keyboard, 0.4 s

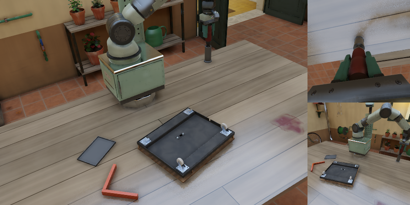R 252 697 1594, 0 100 0, -88 0 -48, 35. Camera 869, -5 58 81, 100 9 0

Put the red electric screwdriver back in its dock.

> f10 s1 x35
